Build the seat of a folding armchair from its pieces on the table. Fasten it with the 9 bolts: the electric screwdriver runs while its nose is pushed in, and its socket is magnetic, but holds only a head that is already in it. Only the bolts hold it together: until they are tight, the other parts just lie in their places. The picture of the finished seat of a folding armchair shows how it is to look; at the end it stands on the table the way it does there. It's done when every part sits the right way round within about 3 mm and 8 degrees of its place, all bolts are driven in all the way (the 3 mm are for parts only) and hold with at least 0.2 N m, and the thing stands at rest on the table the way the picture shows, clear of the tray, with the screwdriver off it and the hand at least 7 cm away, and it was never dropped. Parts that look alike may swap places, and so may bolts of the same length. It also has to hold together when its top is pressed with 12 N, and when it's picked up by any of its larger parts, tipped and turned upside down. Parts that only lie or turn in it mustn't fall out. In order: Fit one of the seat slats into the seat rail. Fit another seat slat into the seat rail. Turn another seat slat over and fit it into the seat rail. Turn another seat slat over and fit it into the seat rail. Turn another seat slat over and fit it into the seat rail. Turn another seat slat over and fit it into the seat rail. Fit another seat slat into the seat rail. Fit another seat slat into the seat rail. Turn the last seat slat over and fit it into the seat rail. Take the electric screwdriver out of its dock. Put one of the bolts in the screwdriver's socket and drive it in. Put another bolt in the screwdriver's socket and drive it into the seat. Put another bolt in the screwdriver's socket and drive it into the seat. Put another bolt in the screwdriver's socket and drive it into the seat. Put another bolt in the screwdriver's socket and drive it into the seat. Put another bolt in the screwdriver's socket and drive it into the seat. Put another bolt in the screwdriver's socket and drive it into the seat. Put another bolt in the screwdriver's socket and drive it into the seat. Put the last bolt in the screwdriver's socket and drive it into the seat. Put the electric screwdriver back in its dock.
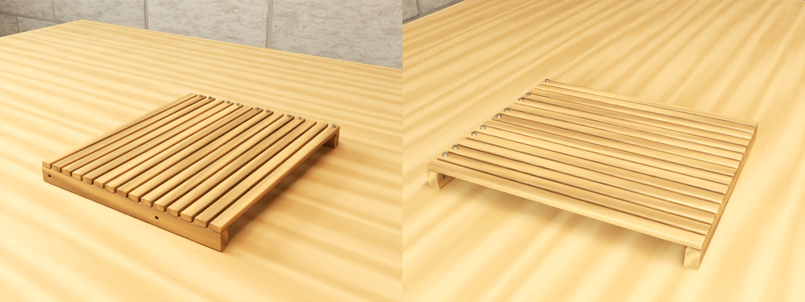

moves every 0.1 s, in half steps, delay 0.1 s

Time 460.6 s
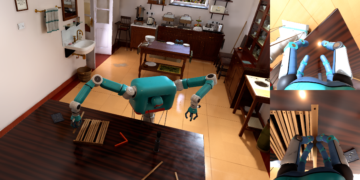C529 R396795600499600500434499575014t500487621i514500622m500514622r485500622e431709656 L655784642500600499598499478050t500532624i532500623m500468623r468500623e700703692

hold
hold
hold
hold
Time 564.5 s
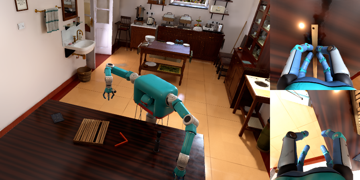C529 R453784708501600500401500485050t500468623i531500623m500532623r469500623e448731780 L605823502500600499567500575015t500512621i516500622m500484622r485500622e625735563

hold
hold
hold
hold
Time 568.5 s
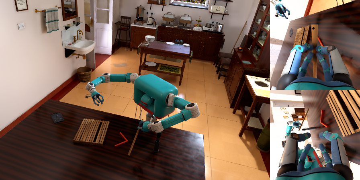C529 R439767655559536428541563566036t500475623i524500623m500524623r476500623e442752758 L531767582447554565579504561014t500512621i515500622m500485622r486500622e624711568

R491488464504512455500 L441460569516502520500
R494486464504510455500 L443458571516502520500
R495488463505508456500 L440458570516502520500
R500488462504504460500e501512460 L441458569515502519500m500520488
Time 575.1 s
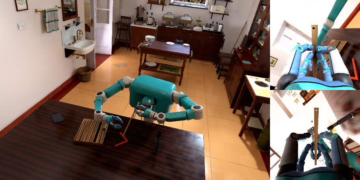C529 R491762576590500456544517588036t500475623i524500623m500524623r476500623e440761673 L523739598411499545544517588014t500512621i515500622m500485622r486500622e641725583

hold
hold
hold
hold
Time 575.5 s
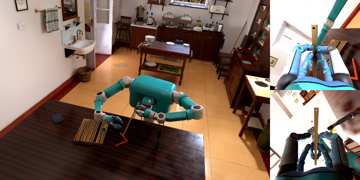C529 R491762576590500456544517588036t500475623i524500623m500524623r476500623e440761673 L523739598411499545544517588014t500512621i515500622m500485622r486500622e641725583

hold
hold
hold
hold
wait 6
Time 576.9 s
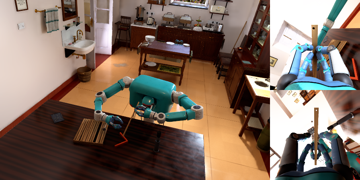C529 R491762576590500456544517588036t500475623i524500623m500524623r476500623e440761673 L523739598411499545544517588014t500512621i515500622m500485622r486500622e641725583

hold
hold
hold
hold
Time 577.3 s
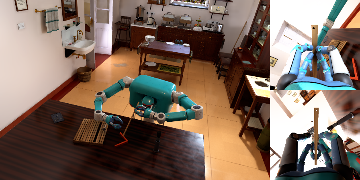C529 R491762576590500456544517588036t500475623i524500623m500524623r476500623e440761673 L523739598411499545544517588014t500512621i515500622m500485622r486500622e641725583

hold
hold
hold
hold
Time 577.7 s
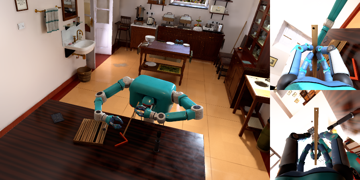C529 R491762576590500456544517588036t500475623i524500623m500524623r476500623e440761673 L523739598411499545544517588014t500512621i515500622m500485622r486500622e641725583

hold
hold
hold
hold
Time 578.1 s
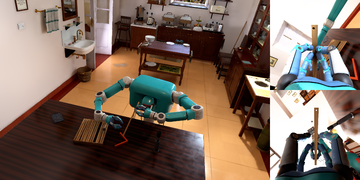C529 R491762576590500456544517588036t500475623i524500623m500524623r476500623e440761673 L523739598411499545544517588014t500512621i515500622m500485622r486500622e641725583

hold
hold
hold
hold
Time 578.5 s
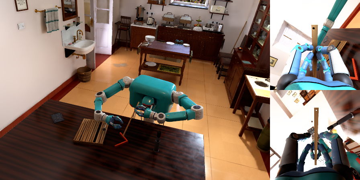C529 R491762576590500456544517588036t500475623i524500623m500524623r476500623e440761673 L523739598411499545544517588014t500512621i515500622m500485622r486500622e641725583

hold
hold
hold
hold
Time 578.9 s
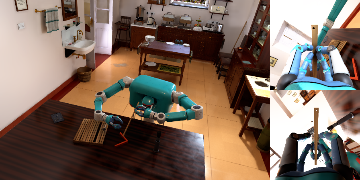C529 R491762576590500456544517588036t500475623i524500623m500524623r476500623e440761673 L523739598411499545544517588014t500512621i515500622m500485622r486500622e641725583

hold
hold
hold
hold
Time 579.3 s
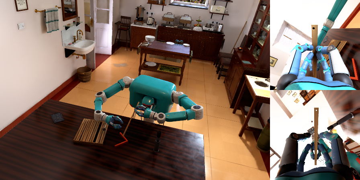C529 R491762576590500456544517588036t500475623i524500623m500524623r476500623e440761673 L523739598411499545544517588014t500512621i515500622m500485622r486500622e641725583

hold
R501496501
R514498498500502500500
R529498492499502501500
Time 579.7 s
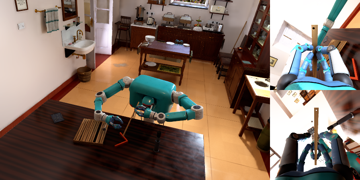C529 R491762576590500456544517588036t500475623i524500623m500524623r476500623e440761673 L523739598411499545544517588014t500512621i515500622m500485622r486500622e641725583

R540500490499502501500
R543500487e512498486
R537500487500502500500
R530498488
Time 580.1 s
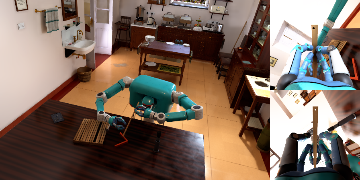C529 R498762574589500454545517588036t500475623i524500623m500524623r476500623e442762670 L522739598411499545544517588014t500512621i515500622m500485622r486500622e641725583

R524498491
R520498492
R511498495
R504498499
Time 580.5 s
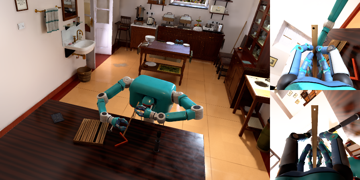C529 R504763571589500454545517587036t500475623i524500623m500524623r476500623e444762667 L523739598411499545544517588014t500512621i515500622m500485622r486500622e641725583

hold
Rt500504500i496500500m500496500r504500500
Rt500509500i492500500m500492500r509500500
Rt500503499i495500499m500496499r504500499
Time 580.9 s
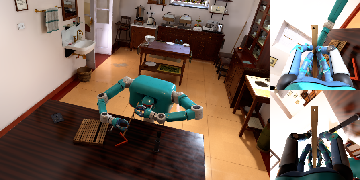C529 R504763571589501454545517587034t500476623i524500623m500524623r476500623e445762667 L523739598411499545544517588014t500512621i515500622m500485622r486500622e641725583

Rt500503498i494500498m500495498r505500498
Rt500503498i495500498m500496498r505500498
Rt500503500r504500499
Rm500497500
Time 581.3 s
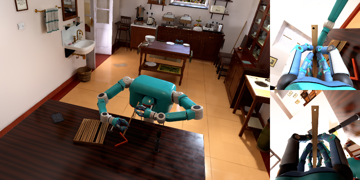C529 R504763571589500454546517587023t500482622i517500622m500517622r482500622e445762667 L522739598411499545544516588014t500512621i515500622m500485622r486500622e641725583

hold
hold
Rt500502499
hold
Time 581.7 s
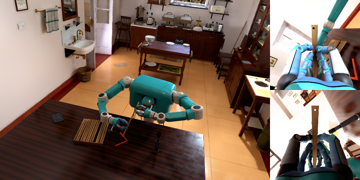C529 R504763571589500454546517587021t500482623i517500622m500517622r482500622e445762667 L522739598411499545544516588014t500512621i515500622m500485622r486500622e641725583

Rr504500499 Lt500487492i478500487m500521487r521500487
Rt500507496i490500495m500490495r511500495 Lt500486492i477500486m500522486r522500486
Rt500513493i481500490m500482490r519500490
Rt500516491i477500486m500478486r524500485 Lt500490494i482500489m500517489r517500489
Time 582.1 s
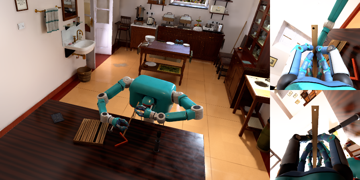C529 R504763571589500454546517587020t500483622i516500622m500516622r483500622e445762667 L522739598411499545544516588014t500512621i515500622m500485622r486500622e641725583

Ri478500487m500479487r523500486 Lt500503499i496500497m500503497r503500497
Lt500514501i510500500m500490500r489500500
Rm500480488r522500487 Lt500517502i514500501m500486501r485500501
Lt500514502i515500502m500485502r485500502
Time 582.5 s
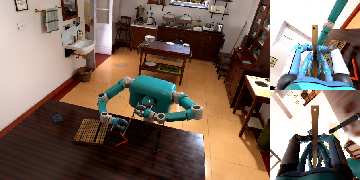C529 R504763571589500454546517587017t500485621i514500621m500514621r484500622e445762667 L522739598411499545545516588019t500516621i516500621m500484621r484500621e641725583

Ri479500488 Lt500506501i508500501m500492501r492500501
hold
hold
hold
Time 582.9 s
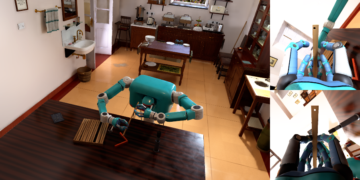C529 R504763571589501454545517587017t500485621i514500621m500514621r485500622e445762667 L522739598411499545544517588045t500529623i529500623m500471623r471500623e641725583

hold
hold
hold
hold
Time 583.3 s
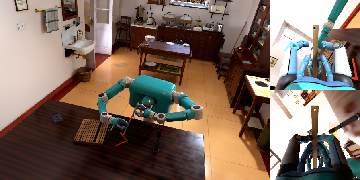C529 R504763571589500454546517587017t500485621i514500621m500514621r485500622e445762667 L522739598411499545544517588046t500530623i529500623m500471623r471500623e641725583

Rt500515492
hold
hold
hold
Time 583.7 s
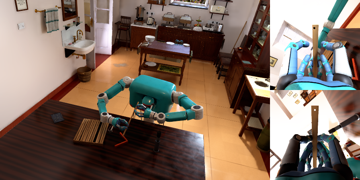C529 R504763571589500454546517587016t500485621i514500621m500514621r485500622e445762667 L522739598411499545544517588046t500530623i529500623m500471623r471500623e641725583

hold
hold
hold
L506498500
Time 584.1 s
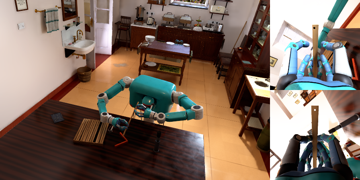C529 R504763571589500454546517587016t500485622i515500621m500514621r485500622e445762667 L522739598411499545544517588046t500530623i529500623m500471623r471500623e641725583

L520498492
L540498481
L562498472497500500500
R497496506 L572502471490500498500t500502500i502500500m500498500r498500500
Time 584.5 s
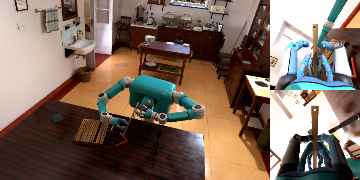C529 R504763571589500454546517587016t500485622i515500621m500514621r485500622e445762667 L527739596411499545544517588046t500529623i529500623m500471623r471500623e644724584

R481498512500500503500 L568508482475502496500
R464502520500500508500 L560518493456504495500i502500500
R450510525498498524500 L551526504444506493500
R447518528496496540500 L546530511439510491500
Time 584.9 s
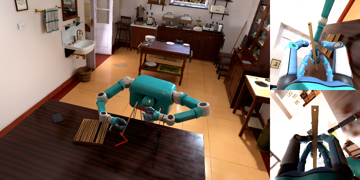C529 R500763573589503454545519587016t500485622i514500621m500514621r485500622e442761670 L541742592411510545546532583049t500531623i531500623m500469623r469500623e656720590

R444522528494494549500 L545530513438514490500
R441526528496492554500 L544530511437516488500
R438526528497490552500e480440516 L544530511438520490500
R440526529499488551500 L544530511439524488500
